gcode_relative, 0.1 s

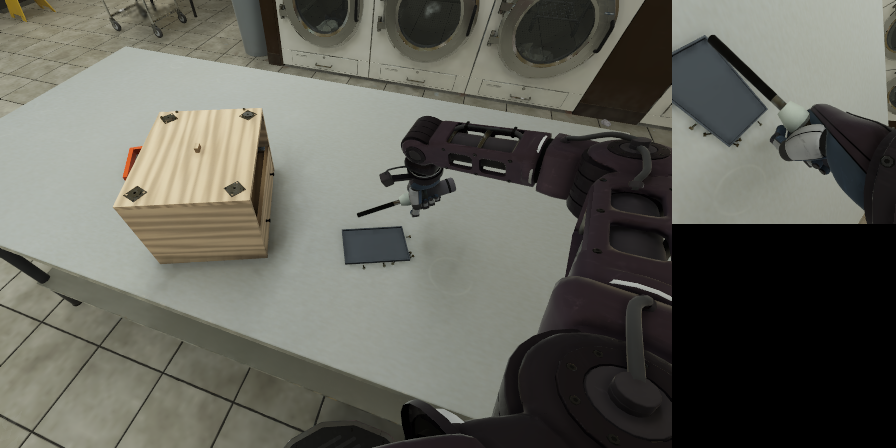R 429 -395 90, -56 -5 -82, 77 -37 -51, 0, tips 29 53 86, 16 30 59, 4 29 59, -7 26 55, -18 25 54. Base. Head -26 51. Camera 119 -36 617, 56 -27 -78, -44 -90 0

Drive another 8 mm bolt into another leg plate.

G4 P0
